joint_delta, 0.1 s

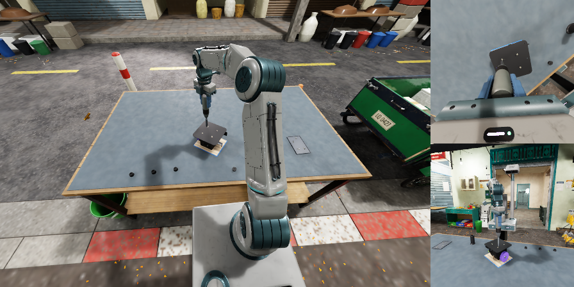R joints 3 39 26 71 -16 74 -109, 647 129 289, -1 0 -100, -75 -67 1, 36. Torso joints 512. Base. Camera -1 143 757, 62 -6 -78, -10 -99 0

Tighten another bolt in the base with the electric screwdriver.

R503501500496500502495490
